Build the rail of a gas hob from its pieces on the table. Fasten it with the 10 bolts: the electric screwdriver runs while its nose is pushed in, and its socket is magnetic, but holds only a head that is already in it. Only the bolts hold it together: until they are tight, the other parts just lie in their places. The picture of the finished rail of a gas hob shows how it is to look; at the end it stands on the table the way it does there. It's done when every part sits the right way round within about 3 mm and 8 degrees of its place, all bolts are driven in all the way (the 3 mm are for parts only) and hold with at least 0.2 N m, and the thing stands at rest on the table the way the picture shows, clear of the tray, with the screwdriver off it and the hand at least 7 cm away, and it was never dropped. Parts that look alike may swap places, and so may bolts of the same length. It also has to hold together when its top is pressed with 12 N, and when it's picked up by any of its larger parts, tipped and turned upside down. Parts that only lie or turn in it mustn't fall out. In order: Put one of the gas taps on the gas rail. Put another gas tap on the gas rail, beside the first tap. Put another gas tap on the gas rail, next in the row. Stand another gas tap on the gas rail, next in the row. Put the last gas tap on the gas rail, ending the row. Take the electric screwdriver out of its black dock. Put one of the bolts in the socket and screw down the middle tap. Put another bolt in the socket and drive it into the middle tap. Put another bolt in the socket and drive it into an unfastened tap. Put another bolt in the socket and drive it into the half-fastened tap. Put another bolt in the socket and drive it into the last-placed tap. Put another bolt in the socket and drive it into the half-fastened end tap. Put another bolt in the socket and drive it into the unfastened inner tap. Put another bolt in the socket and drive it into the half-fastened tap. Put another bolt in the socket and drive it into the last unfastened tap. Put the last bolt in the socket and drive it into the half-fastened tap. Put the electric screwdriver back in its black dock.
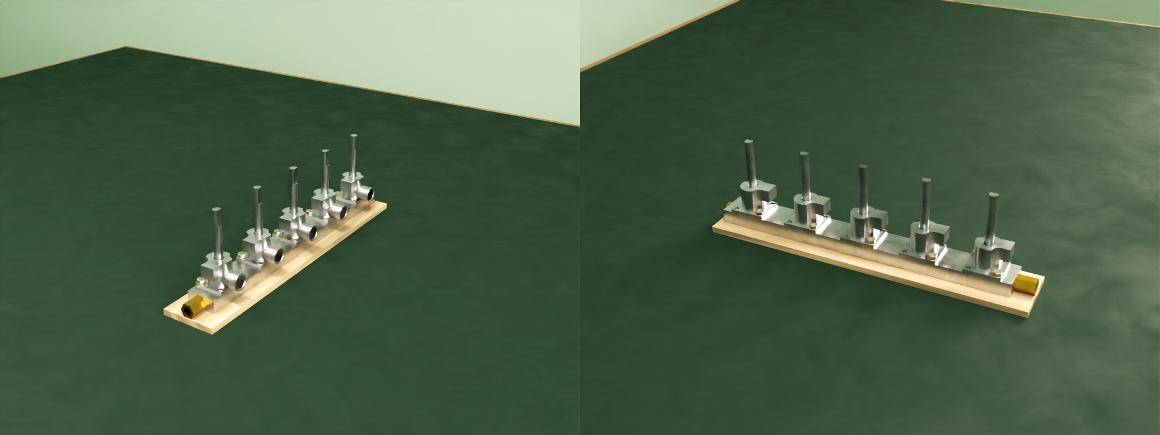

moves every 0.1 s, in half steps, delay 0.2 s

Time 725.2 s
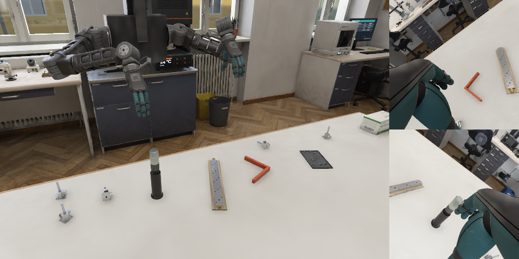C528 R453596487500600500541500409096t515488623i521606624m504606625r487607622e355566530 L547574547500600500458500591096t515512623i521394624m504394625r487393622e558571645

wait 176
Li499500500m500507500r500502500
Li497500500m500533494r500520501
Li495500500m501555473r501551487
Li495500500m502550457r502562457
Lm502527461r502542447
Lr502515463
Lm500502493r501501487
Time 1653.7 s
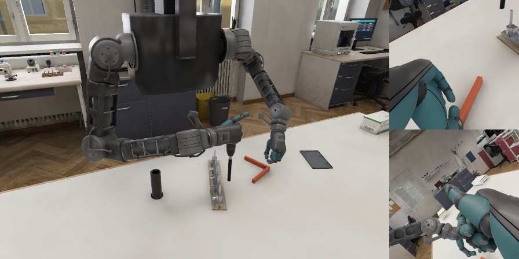C528 R542602450534533588594485469000t564596580i522533565m505530559r489531563e421617444 L594654483476597500489498599001t517465606i518441608m506457574r490460566e574570582

R494546441448508502500 L595506544501488490500e441562481
R490550443448506502500 L599508544504488491500e452568470
R487550441447502505500 L597508541504488491500e465570460
R481550439448502507500 L592510539501488490500e490548467
R478546441448500507500 L591512542501488490500
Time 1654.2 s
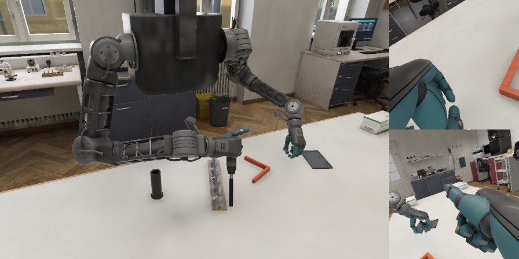C528 R539616433537569562593474474000t564596580i522533565m505530559r489531563e416614435 L620656494484599499478498598001t517465606i518441608m506457574r490460566e559586576

R476544447449498508500 L594510547503488489500
R473544446448496509500 L595508549503488489500
R470542444449496511500 L595512544501488490500
R467538443450494513500 L594520543502488492500
R465534444451494515500 L593522541504488491500
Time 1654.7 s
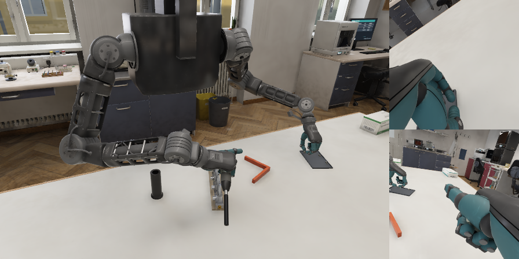C528 R533628418530591528595472488000t564596580i522533565m505530559r489531563e410609428 L643659505492600499469499595001t517465606i518441608m506457574r490460566e566590571

R463534443450492517500 L589522539503488489500
R458532443451490519500 L577522534502490492500
R455528445453488518500 L555518524501492495500
R452526449454488520500 L535512512
R450526450455488522500 L515506505501498497500
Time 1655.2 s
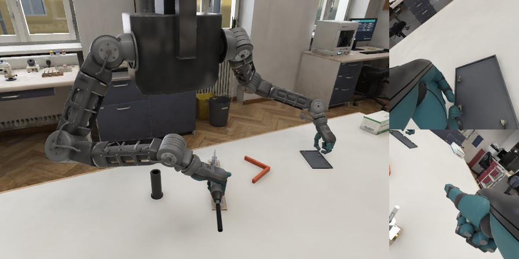C528 R520638400514598483599488508000t564596580i522533565m505530559r489531563e403604423 L666665515499600500459500591001t517465606i518441608m506457574r490460566e577592564

R451522452456486523500 L504502502
R452520454457484525500e480484493
R452518456458484524500
R450516462459484526500
R448514463460484527500
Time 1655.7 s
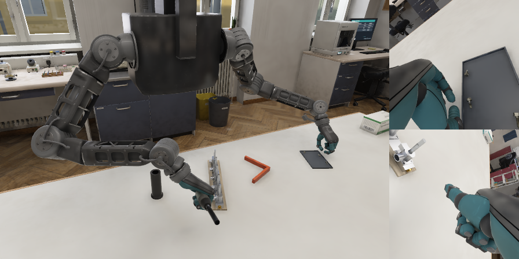C528 R508644387499587450597512520000t564596580i522533565m505530559r489531563e397598420 L667665516500600500459500591001t517465606i518441608m506457574r490460566e578592564

R451512464461484529500
R449508465461484529500
R447500468462482531500
R449496472465482532500
R452496472466482533500
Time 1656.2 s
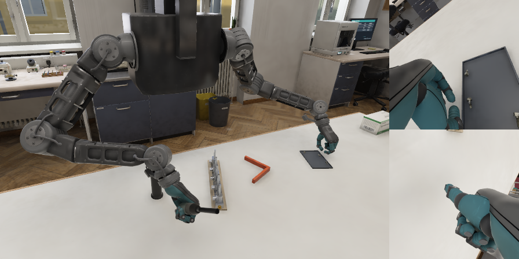C528 R492645375489558420583549524000t564596580i522533565m505530559r489531563e391593418 L667665516500600500459500591001t517465606i518441608m506457574r490460566e578592564

R453496474466482533500
R455494478469482534500
R455492482470482536500
R457490486470482536500
R457490490470484536500
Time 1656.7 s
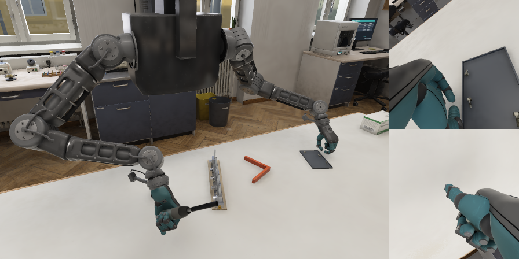C528 R479642369490528404558580517000t564596580i522533565m505530559r489531563e386588417 L667665516500600500459500591001t517465606i518441608m506457574r490460566e578592564

R458490494473484537500
R461492500474484538500
R464494502474484538500
R465498507475484540500
R464500514477484541500
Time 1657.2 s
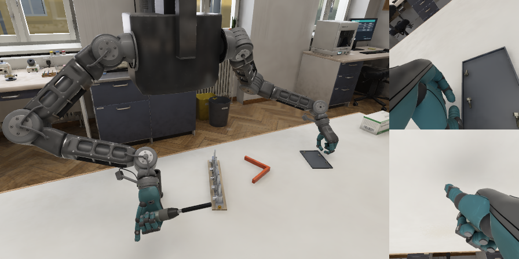C528 R469639368501500400524597500000t564596580i522533565m505530559r489531563e383585418 L667665516500600500459500591001t517465606i518441608m506457574r490460566e578592564

R465500523477484541500
R468502528478486538500
R474504527481488534500
R481504520486490524500
R488502511492494514500
